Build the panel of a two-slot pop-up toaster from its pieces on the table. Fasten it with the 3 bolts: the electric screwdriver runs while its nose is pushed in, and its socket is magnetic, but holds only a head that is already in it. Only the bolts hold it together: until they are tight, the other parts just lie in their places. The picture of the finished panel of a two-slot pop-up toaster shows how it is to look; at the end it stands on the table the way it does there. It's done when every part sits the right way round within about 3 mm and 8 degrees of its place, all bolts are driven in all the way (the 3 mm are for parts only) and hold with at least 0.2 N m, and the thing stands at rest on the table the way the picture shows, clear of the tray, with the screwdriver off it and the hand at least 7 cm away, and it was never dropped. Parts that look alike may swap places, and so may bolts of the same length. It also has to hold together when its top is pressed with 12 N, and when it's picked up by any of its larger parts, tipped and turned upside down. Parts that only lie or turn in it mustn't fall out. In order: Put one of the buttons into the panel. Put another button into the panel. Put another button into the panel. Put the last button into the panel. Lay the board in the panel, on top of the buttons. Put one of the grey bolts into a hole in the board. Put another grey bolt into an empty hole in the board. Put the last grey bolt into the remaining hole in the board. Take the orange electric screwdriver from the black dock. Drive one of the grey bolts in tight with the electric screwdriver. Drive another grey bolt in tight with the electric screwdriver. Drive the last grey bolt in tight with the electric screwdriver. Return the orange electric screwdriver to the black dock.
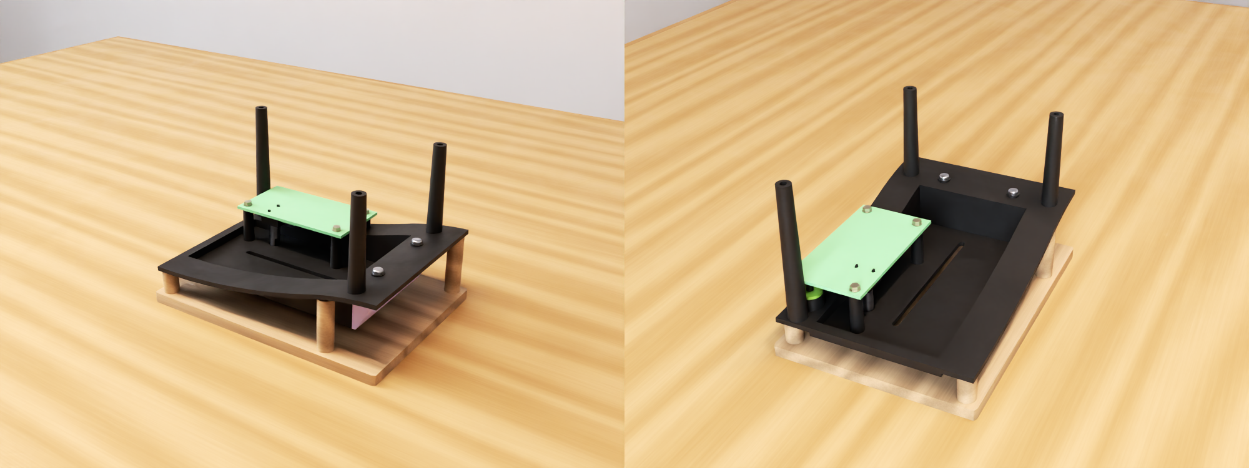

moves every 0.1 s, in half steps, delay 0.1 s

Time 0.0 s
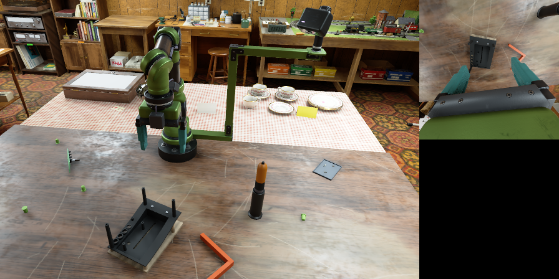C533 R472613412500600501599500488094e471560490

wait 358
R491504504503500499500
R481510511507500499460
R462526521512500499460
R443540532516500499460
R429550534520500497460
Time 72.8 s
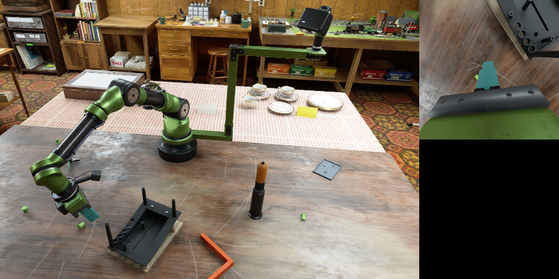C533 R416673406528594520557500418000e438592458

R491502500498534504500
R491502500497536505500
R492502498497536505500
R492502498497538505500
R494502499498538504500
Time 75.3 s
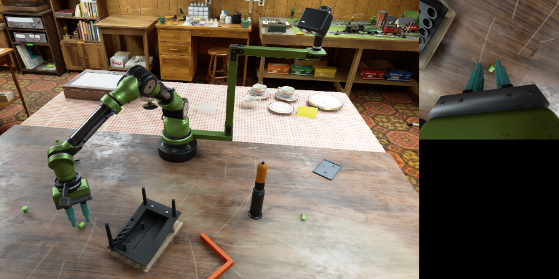C533 R406677405505599490409501458028e452583459

R492504498505536503500
R494506499504538502500
R493504501504538500500
R493504501504538500500
R494504499506538501500
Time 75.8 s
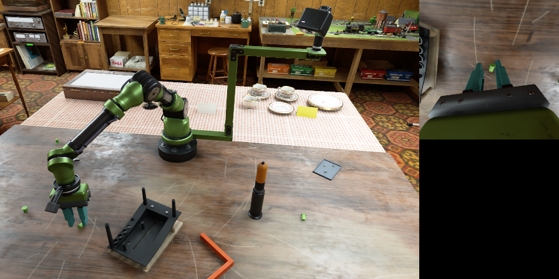C533 R404679405502600494400501492028e455586455

R494506499506538501500
R491506500504538500500
R493506501503536499500
R494506499505532498500
R496510498503522499500
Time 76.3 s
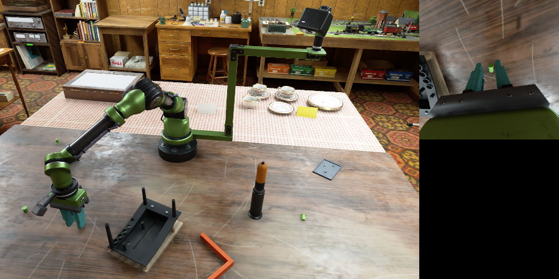C533 R402680405500600499404501527028e457591451

R497516501
R500512500
R500506500
hold
hold
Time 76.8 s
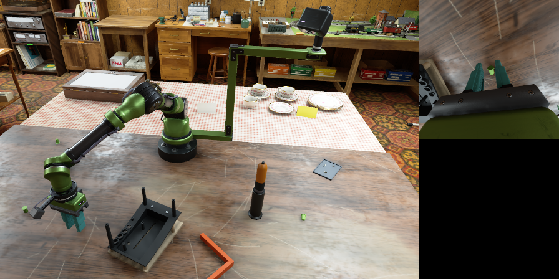C533 R401682405500600499406501533028e457593450

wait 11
R499502502
R499506502
R498508504
R499510502
R497512501
R498512499502498501500
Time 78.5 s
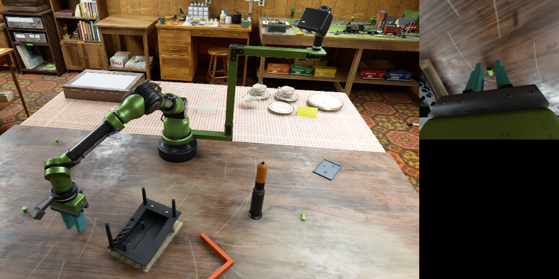C533 R401684406500600499406501533028e457594450

R498510499
R501508498500500500500
R500506500
R500506500
hold
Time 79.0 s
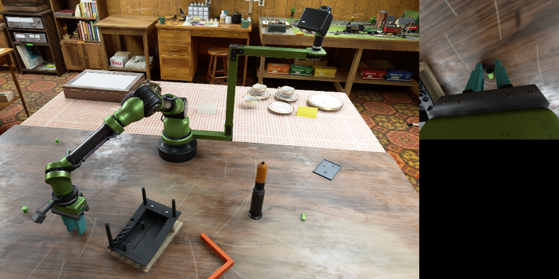C533 R401687405500600500405500533028e456595449

hold
R498498499500500500497
R500500500500500500496
R500500500500500500508
R500500500
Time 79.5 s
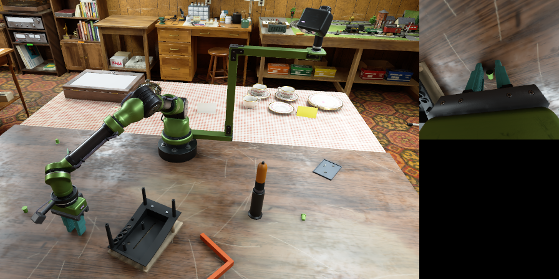C533 R401687405500600500405500533028e456596449

R500500500500500500497
hold
R500500500
R500500500500500500497
hold
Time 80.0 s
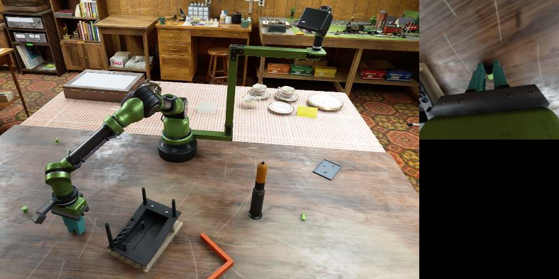C533 R401687405500600500405500533018e456596449

R500500500500500500497
hold
R500500500500500500497
hold
hold
R500500500500500500496
R500500500500500500508
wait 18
R500496500
R500488500
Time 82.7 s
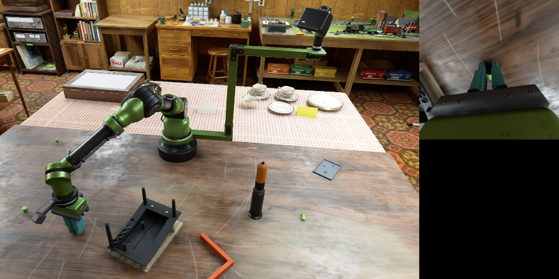C533 R401687405500600500405500533016e456596449

R505480498495496502500
R515476497486490506500
R525478495476484508500
R528480494471480508500
R530482493470480507500
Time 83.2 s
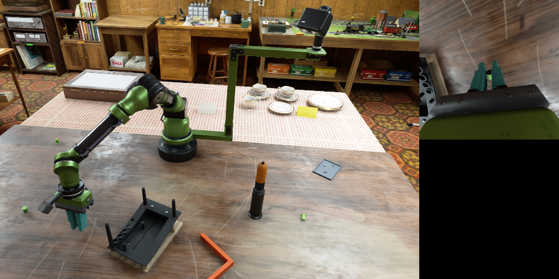C533 R404682405497599487403500524016e459588453

R531482491468480506500
R531482491467480503500
R531482491468478502500
R533484492468478502500
R533486492468480502500
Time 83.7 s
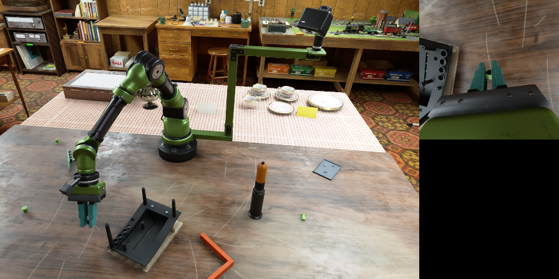C533 R413677402499590457400501505016e457575466

R533486492467480499500
R536484491467478499500e452488545
R536484491467478499500
R533484492468478497500
R533486492467478494500
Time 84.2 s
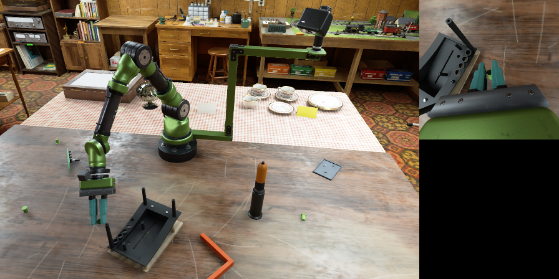C533 R422673400509573433401500486016e446570478

R533486492467478494500
R531484491466478492500
R531486491467478490500
R530488493469478491500
R532488494470480489500
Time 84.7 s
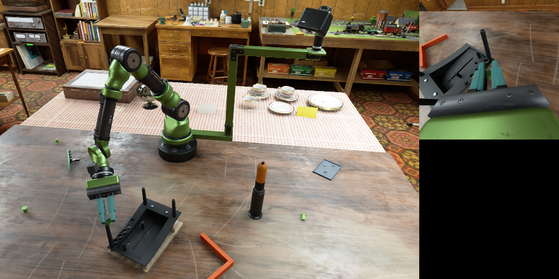C533 R431669398529549417406500467016e438573479

R532490494468480488500
R530492493469478486500
R530494493471478486500
R530498493475480487500
R524506497482486491500
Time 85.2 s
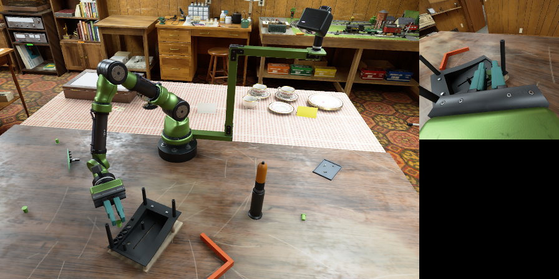C533 R439667397549521415414499450016e426583476

R512514499492494494500
R503512499
R500506500500500500500
R500502500
hold
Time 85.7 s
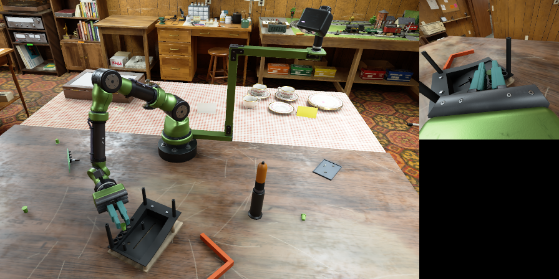C533 R441669396553514417416499446016e421590474

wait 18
R499504502
R499506502
R497508501
R497510501
R499512502
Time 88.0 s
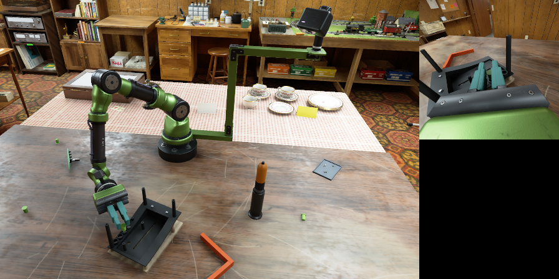C533 R441670396553514417416499446016e421591474

R500510500
R500510500
R500512500499500502500
R500512500
R498508499
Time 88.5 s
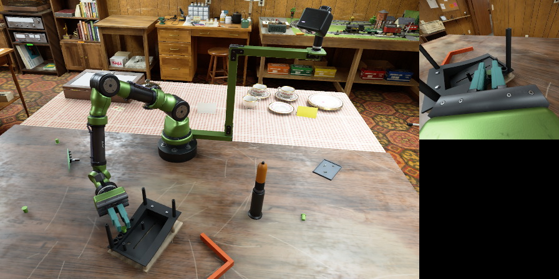C533 R441673397553514417416499446016e419593473

R498506499502500501515
R498504499502500501505
R498502499500502500500
R500500500
R502500501500500500497
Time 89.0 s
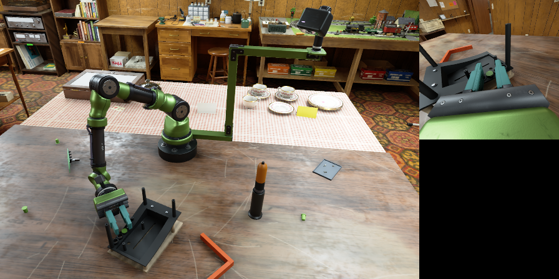C533 R441674396553514416416499446031e419594473

hold
hold
R500498500500500500497
hold
R500500500
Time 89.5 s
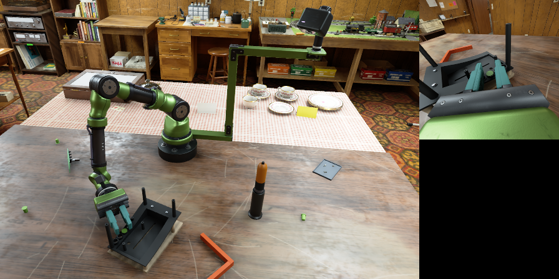C533 R441674396553514416416499446028e419594473

hold
R500500500500500500497
hold
hold
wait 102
R500494500
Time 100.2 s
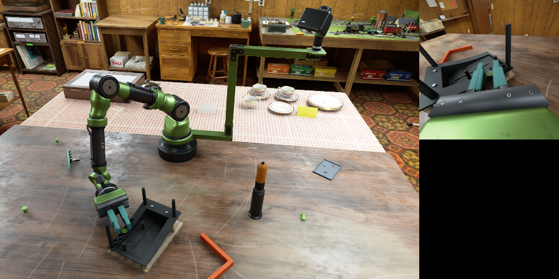C533 R441674397553514416416499446020e419594473

R495486502502498501500
R476484508510492507500
R454488515519488512508
R438492520523484516500
R429496525524480519500
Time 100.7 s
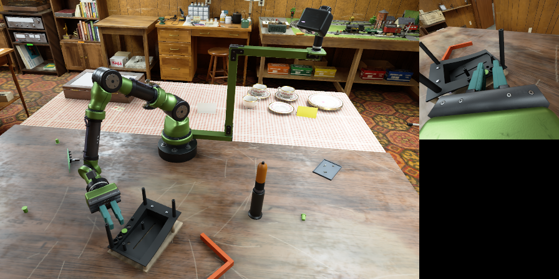C533 R434671399557525422419499441020e421589475

R427500525526480520500
R429502525525480522500
R429504525524480523500
R427508525524480523500
R429508525523480525500
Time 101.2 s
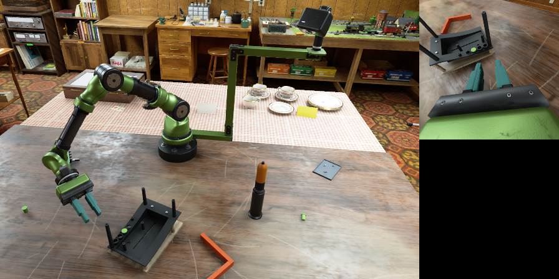C533 R415672405562553442432499426028e423587475

R432506524521480524500
R432504524520480526500
R431502521520480528500
R431502521518480527500
R427502524518482527500
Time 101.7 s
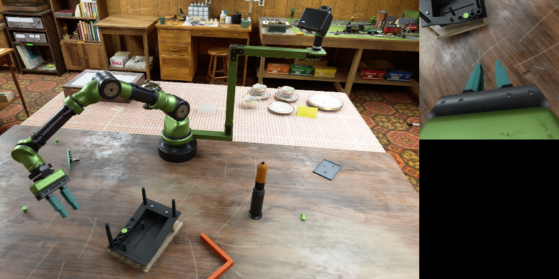C533 R398673411556574464446500416028e421593471

R427502524515482528500
R428502522514480530500
R428504522514480530500
R427504519513480531500
R427506521511480530500
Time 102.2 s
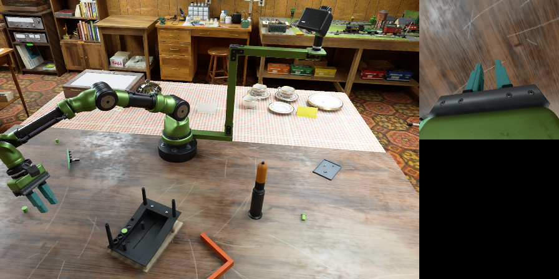C533 R376673417537592486464500407028e418601468

R428506522509480531500
R427510525509480531500
R428512526509480531500
R434516525507482530500
R445516519504484527500
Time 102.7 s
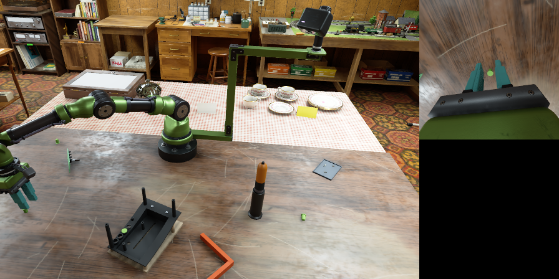C533 R357676423510599498482500402028e416608467

R469516509
R490514502500498504500
hold
R501502498
hold
